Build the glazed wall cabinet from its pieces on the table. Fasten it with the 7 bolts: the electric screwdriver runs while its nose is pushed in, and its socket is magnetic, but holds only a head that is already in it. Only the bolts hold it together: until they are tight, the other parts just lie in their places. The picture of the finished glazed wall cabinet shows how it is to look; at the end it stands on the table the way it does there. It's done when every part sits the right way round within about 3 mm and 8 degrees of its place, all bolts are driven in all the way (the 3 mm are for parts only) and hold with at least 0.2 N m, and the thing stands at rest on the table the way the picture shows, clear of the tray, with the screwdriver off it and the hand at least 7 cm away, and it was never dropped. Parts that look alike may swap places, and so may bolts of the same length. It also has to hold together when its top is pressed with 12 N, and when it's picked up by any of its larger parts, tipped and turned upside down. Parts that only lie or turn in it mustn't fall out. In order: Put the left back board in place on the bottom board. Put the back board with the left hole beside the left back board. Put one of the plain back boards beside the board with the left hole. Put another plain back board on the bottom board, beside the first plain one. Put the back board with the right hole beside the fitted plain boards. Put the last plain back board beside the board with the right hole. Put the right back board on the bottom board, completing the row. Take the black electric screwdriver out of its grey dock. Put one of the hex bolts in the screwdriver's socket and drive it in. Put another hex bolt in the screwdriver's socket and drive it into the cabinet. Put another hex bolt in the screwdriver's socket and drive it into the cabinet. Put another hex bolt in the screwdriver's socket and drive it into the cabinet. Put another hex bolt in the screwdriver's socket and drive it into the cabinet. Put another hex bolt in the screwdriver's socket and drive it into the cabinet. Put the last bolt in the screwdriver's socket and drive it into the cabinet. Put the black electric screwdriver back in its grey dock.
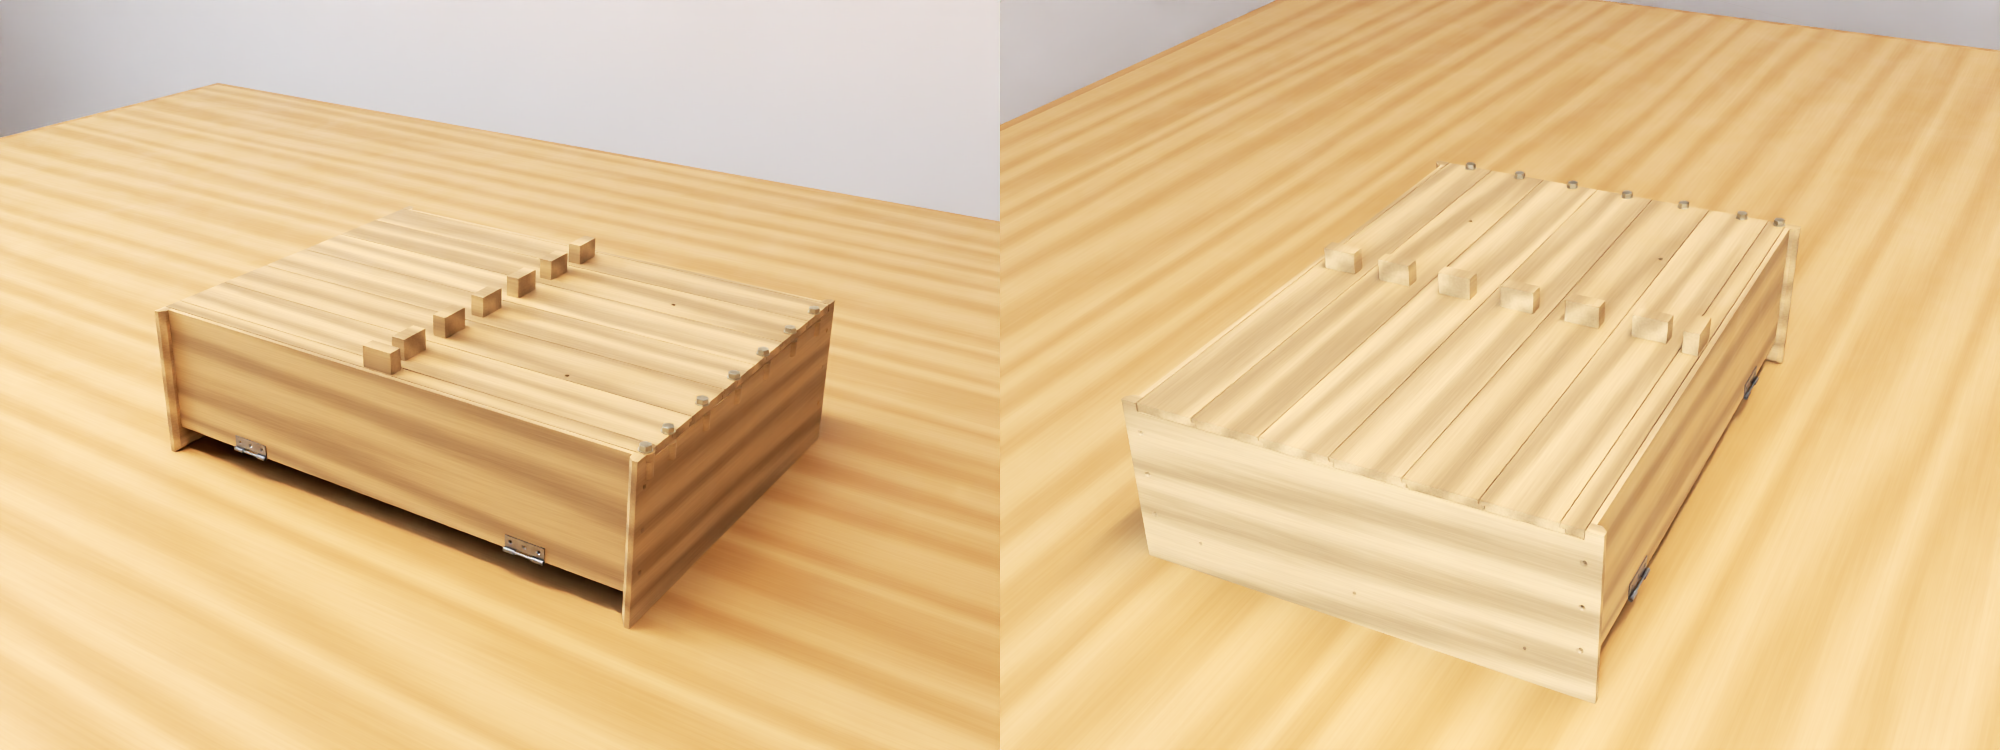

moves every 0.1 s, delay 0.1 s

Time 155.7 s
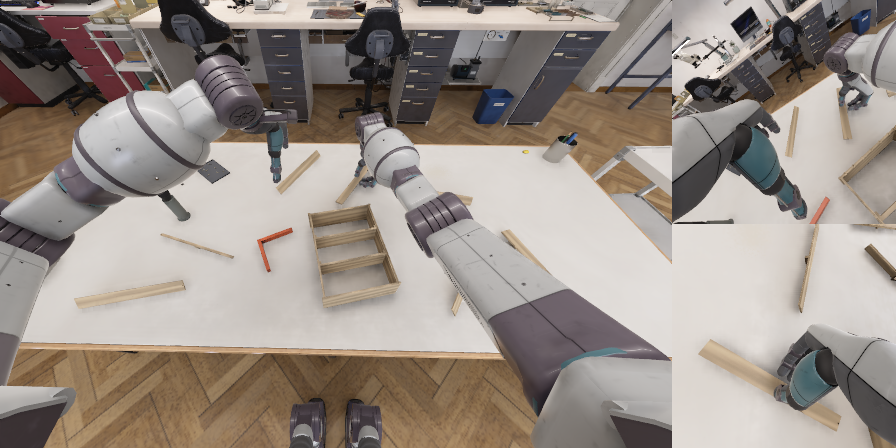C554 R528674435455585527573552456018t521539653i530577654m506576655e555606321 L461605380500600500497500400085t521514652i522371653m509446593e363584300

R497501503
R494499504
R493497505
R494495504
R494494503
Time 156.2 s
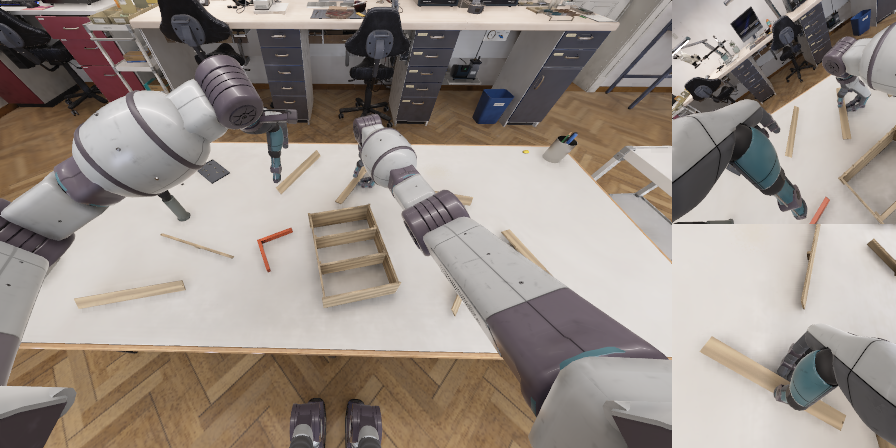C554 R526675437455585528573553456018t521539653i530577654m506576655e552603323 L461605380500600500497500400085t521514652i522371653m509446593e363584300

R494492503
R494493503
R494494503
hold
hold
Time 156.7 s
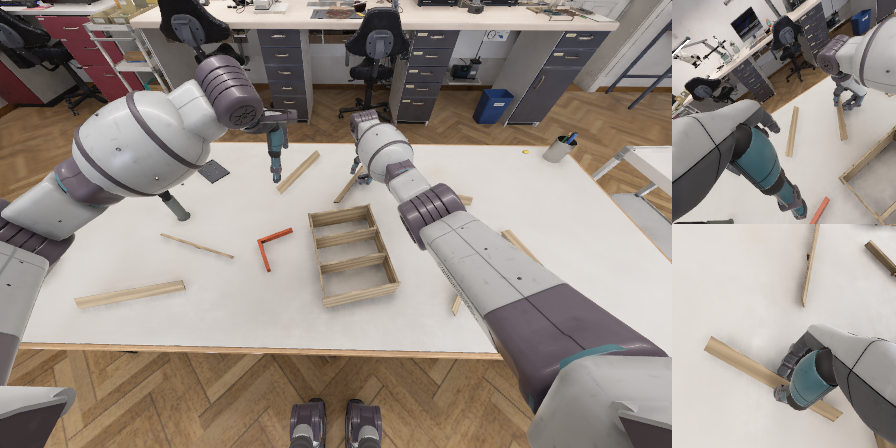C554 R523671438455585528573553456018t521539653i530577654m506576655e550600324 L461605380500600500497500400085t521514652i522371653m509446593e363584300

R500500500
hold
hold
hold
hold
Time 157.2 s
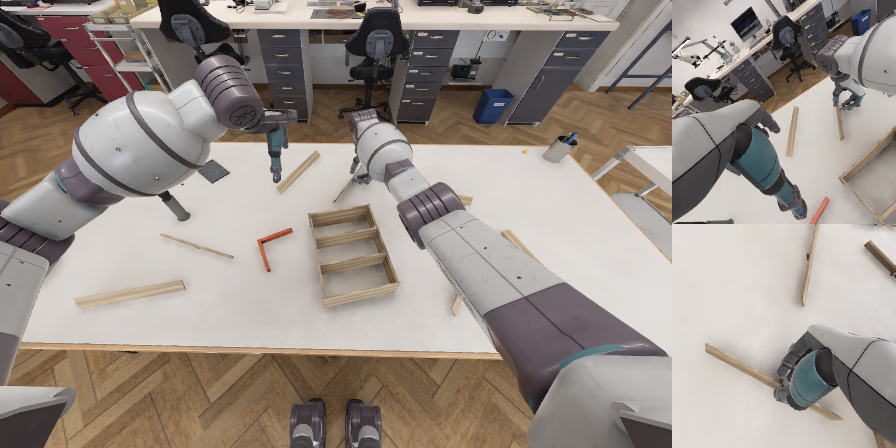C554 R523671438455585528573553456018t521539653i530577654m506576655e550600324 L461605380500600500497500400085t521514652i522371653m509446593e363584300

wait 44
R501499499
R502496498e508501500
R501494494
R499493487
R492495477499499500500
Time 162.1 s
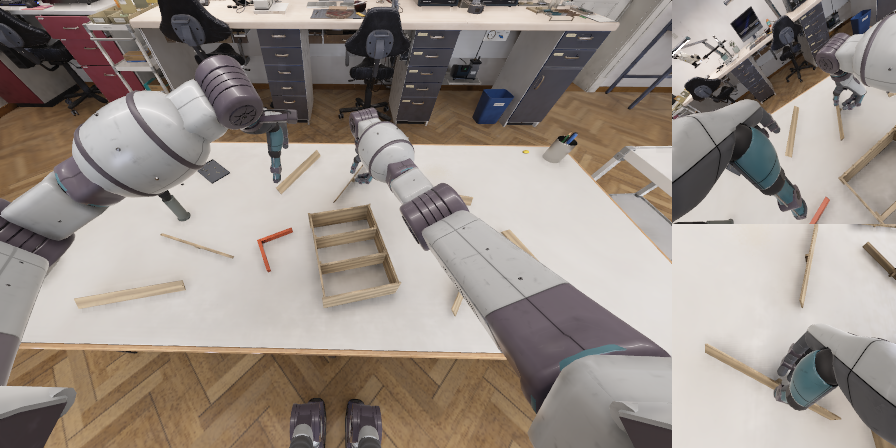C554 R523669437456585528573552456018t521539653i530577654m506576655e554603322 L461605380500600500497500400085t521514652i522371653m509446593e363584300

R485497470
R479500467499499499500
R477504467
R479506473498499500500
R483510481498499500500
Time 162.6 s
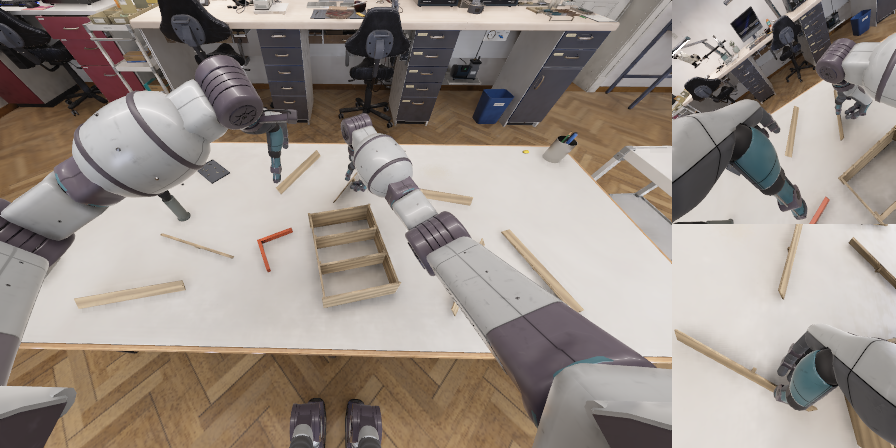C554 R515669422457586527574551456018t521539653i530577654m506576655e557617313 L461605380500600500497500400085t521514652i522371653m509446593e363584300

R487512490
R489514498
R492512502
R495510503
hold
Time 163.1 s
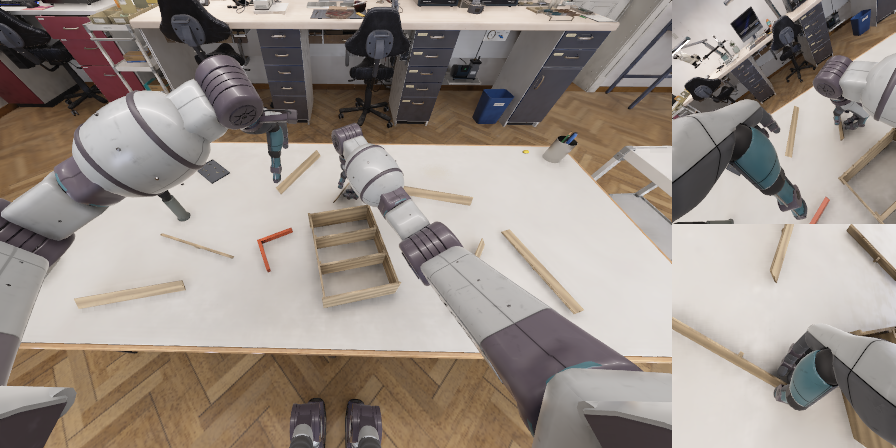C554 R509675419456586525574550456018t521539653i530577654m506576655e553618312 L461605380500600500497500400085t521514652i522371653m509446593e363584300

R500502501
R500500500
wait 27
Rt500502500m500499500
Rt500506500i500496500m500495500
Rt500506500
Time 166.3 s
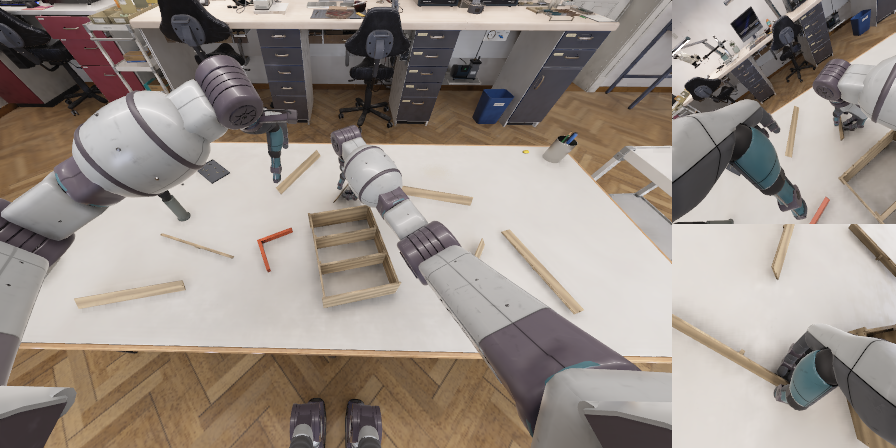C554 R509676419456586525574550456016t521540653i530577654m506576655e553618312 L461605380500600500497500400085t521514652i522371653m509446593e363584300

Rt500506500i500495500m500495500
Rt500505500i500495500m500495500
Rt500505500i500495500m500495500
Rt500505500i500495500m500498500
Rt500500499i500494500m500500499
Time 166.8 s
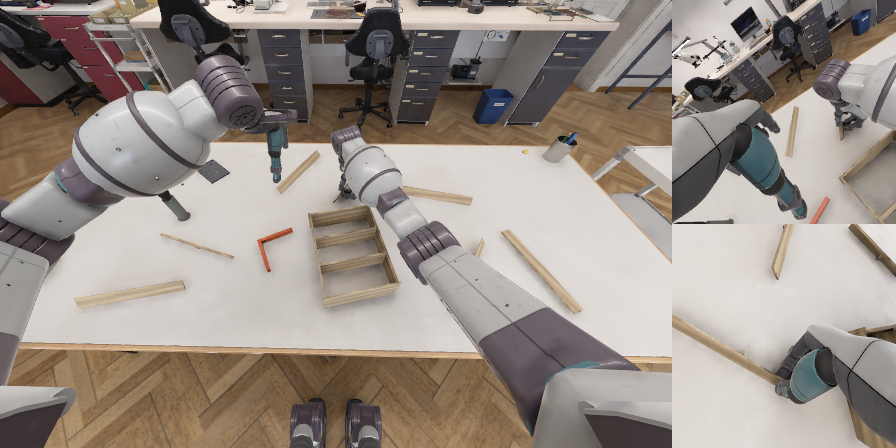C554 R509676419456586525574550456002t522547654i530569655m506569655e553618312 L461605380500600500497500400085t521514652i522371653m509446593e363584300

Rt500507497i500497498m500497498
Rt501514495i500493496m500494497
Rt502521493i499491495m500493497
Rt502519494i499489496
hold
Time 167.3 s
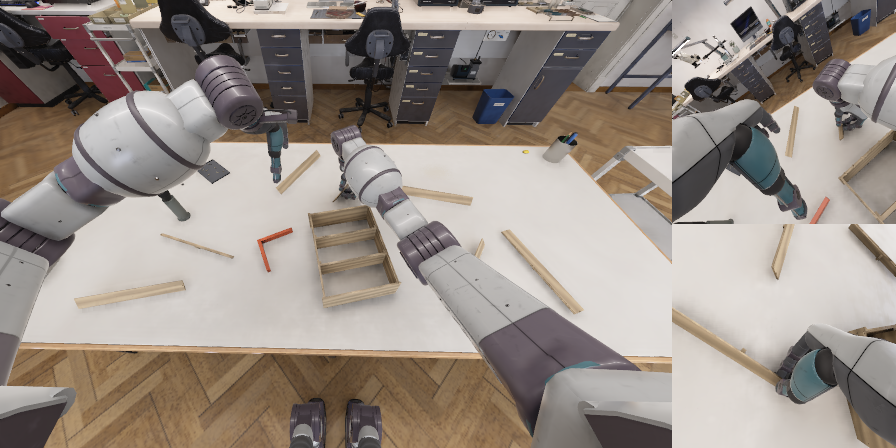C554 R509676419456586525574550456000t522549653i530569654m505568654e553618312 L461605380500600500497500400085t521514652i522371653m509446593e363584300

Rt502517494
hold
hold
hold
hold
hold
hold
hold
hold
hold
Rt501517494
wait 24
Rm501493497
R500498500 Lt500497501i500511502
R500494500 Lt500493501i500514502
R500488500 Lt500490501i500515501
R501482500 Lt500490500i500511500
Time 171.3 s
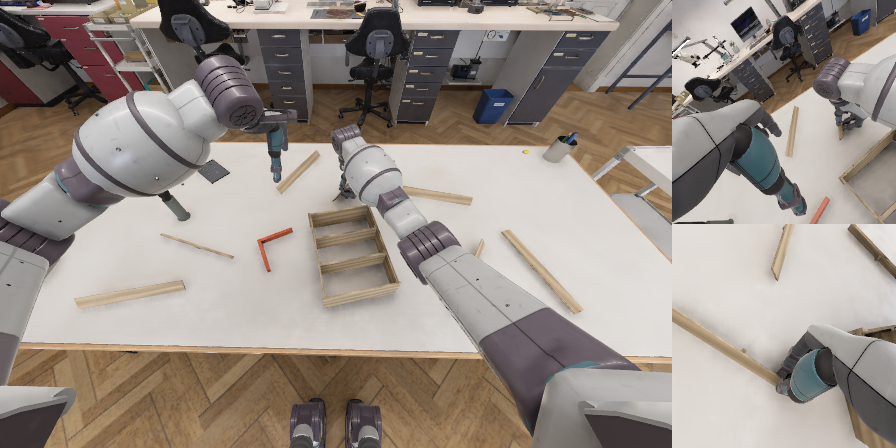C554 R509674419456586525574550456000t521549653i529569655m506568654e553618312 L461605380500600500497500400071t522507653i522385654m509446593e363584300

R500478499501499500500i500488495e507497503 Lt500490500i500511500
R499474498502498499500 Lt500490500i500511495
R497475496504495498500 Lt500489500i501511490
R494478493506492497500 Lt500490499i502509485
R492483490508489495500 Lt500490494i502508486
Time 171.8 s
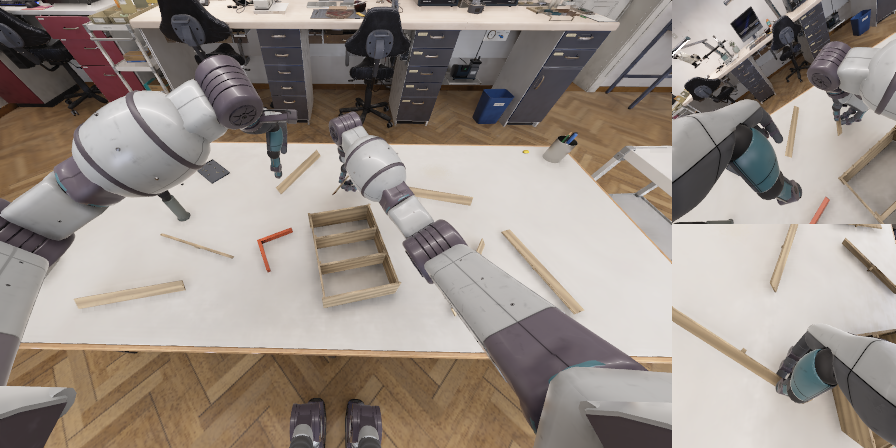C554 R508662418457586528578551463000t521549653i530568654m506568654e557619312 L461605380500600500497500400046t522491653i523404644m509446593e363584300

R490486488511487494500 Lt502489486i502509491
R489487488512485494500 Lt502489481i501510496
R488489487512484494500 Lt501491486i501510499
R488488489513484494500e522507491 Lt500492493i500505500
R488490488513485494500 Lt500491498i500505500
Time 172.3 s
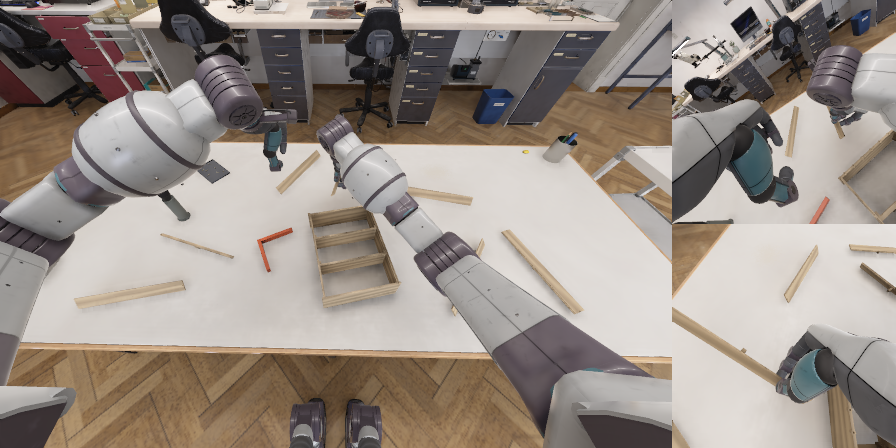C554 R502655412459585534589545495000t521549653i530568654m506568654e565624306 L461605380500600500497500400022t524474634i526417635m509446593e363584300

R490489488513485494500 Lt500492500i500503500
R490488488512484494500 Lt500496500
R490488489512484494500 Lt500498500i500501500
R490490489513485494500 Lt500498500
R490490488513485494500e523500493 Lt500497500
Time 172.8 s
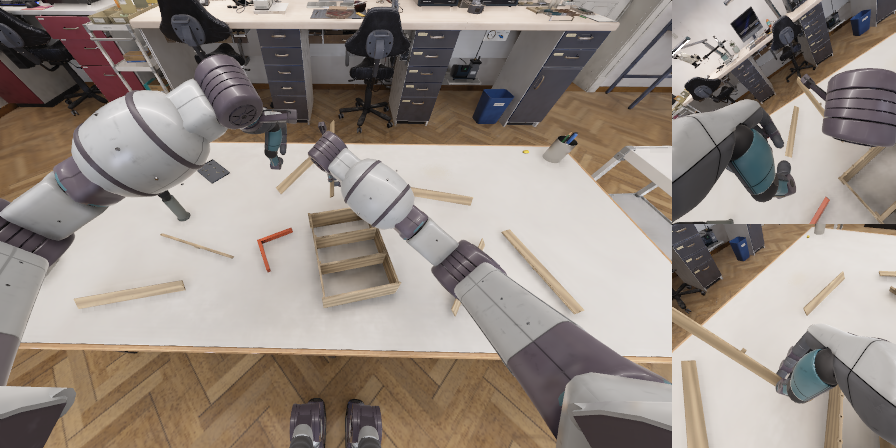C554 R497649407459581541591532527000t521549653i530568654m506568654e576626302 L461604380500600500497500400013t524466633i526420635m509446593e363584300

R490490487513485494500 Lt500500499i500502499
R490488488513484494500 Lt501498499i501504499m500500497
R489489487512484494500 Lt501496498i501506498m500501496
R490488488512485494500 Lm500500496
R489489488512485495500e522495495 Lt500500501i499496501m500500503
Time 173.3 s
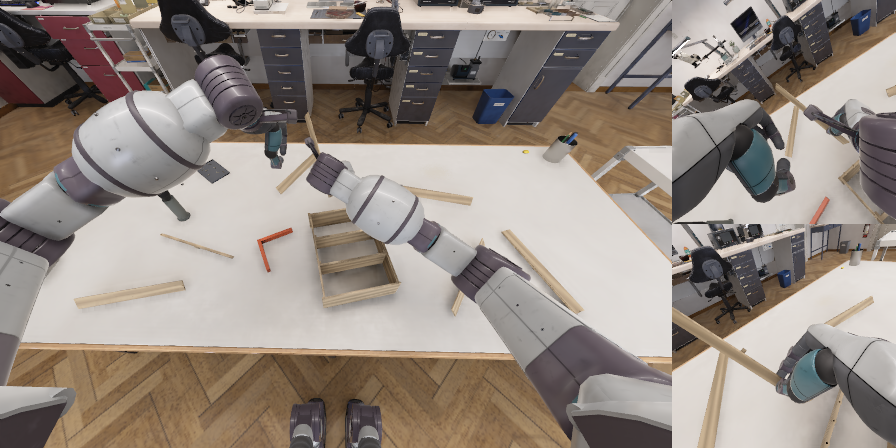C554 R492643401456577547582513556000t521549653i530568654m506568654e586625299 L461605380500600500497500400005t525462632i527426633m509446589e363584300

R489489488513484495500 Lm500500503
R490489489513484494500 Lm500500503
R490489488513484494500
R490489489513484494500e521492496
R490489488513484494500
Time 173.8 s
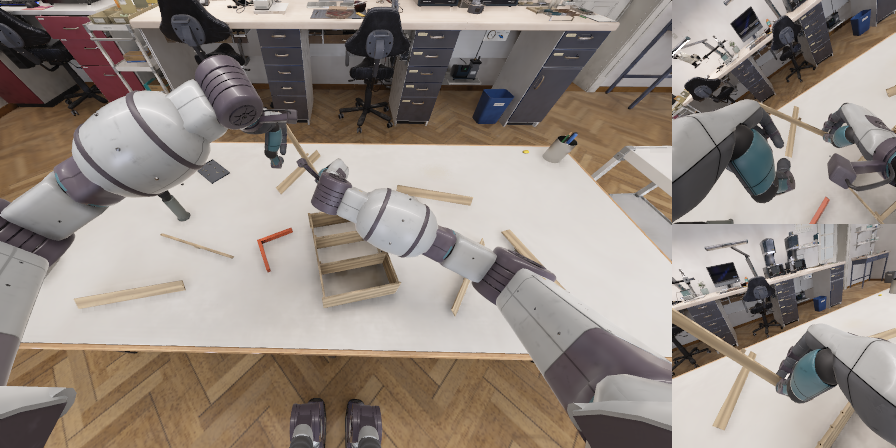C554 R486637395451571551564490576000t521549653i530568654m506568654e597622297 L461605380500600500497500400010t524463633i526420635m509446592e363584300

R490489489513485494500
R491489489512485495500 L499500500499501500500
R490488490512484495500e520489498 L498500501498502498500
R491488490513484494500 L496499501495504496500
R490488489513484494500 L493500501492506495500
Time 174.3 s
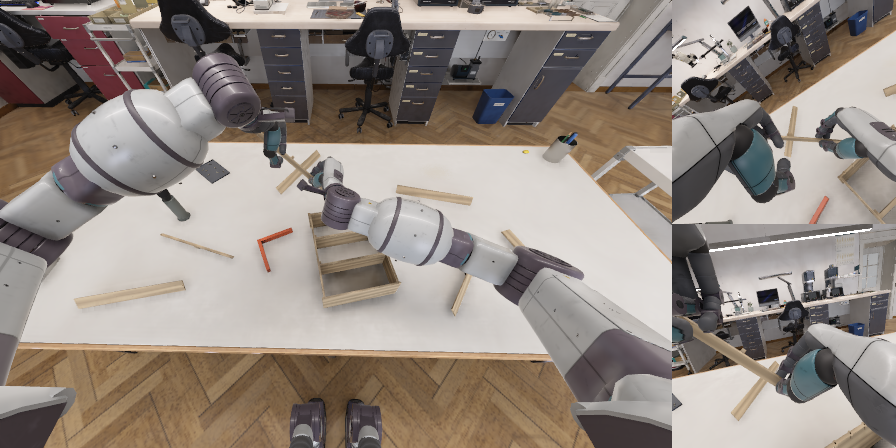C554 R480631390445566552540466585000t521549653i530568654m506568654e606617295 L461605380502600497494497400010t524463633i526420635m509446592e362584299

R491489489513484494500e518488498 L490499501489509493500
R490489489512484495500 L489499501487511491500
R491489490512484495500 L488499501486512490500
R490489490512484494500 L488499501486512490500
R491488491513484494500e513486501 L488499502485512490500
